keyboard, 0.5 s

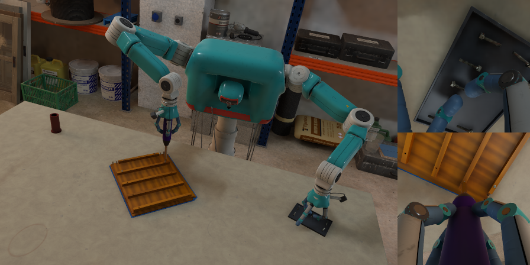R -45 730 1149, 1 100 -1, -14 1 99, 29, tips 0 -20 122, 21 0 122, 0 22 122, -21 0 122. L 549 905 915, 1 100 -2, 62 -2 -79, 9, tips 0 11 111, 95 0 110, 0 -11 111, -95 0 110. Base. Camera 915, 6 53 85, 99 -12 0

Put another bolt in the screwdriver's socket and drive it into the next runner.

R> f3 x15 middle 0 0 -1 ring 1 1 -1 L> f9
